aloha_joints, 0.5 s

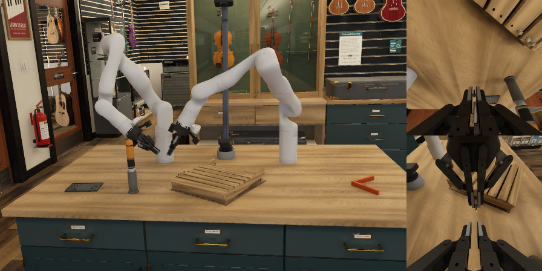R joints -49 34 -15 125 -37 58 151, 337 -306 145, 0 75 -66, 100 -3 -3, 10. L joints 22 55 -62 92 59 37 168, 342 -227 143, 1 -49 -87, 100 2 0, 6. Camera 2002 176 633, -96 -14 -24, -14 99 -4
[0.380, 0.955, -1.090, 1.611, 1.021, 0.652, 2.934, 0.07, -0.848, 0.598, -0.264, 2.178, -0.639, 1.021, 2.633, 0.12]

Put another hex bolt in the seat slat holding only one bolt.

[0.406, 0.909, -1.076, 1.483, 0.839, 0.889, 2.794, 0.04, -0.756, 0.298, -0.146, 2.130, -0.458, 1.125, 2.192, 0.12]
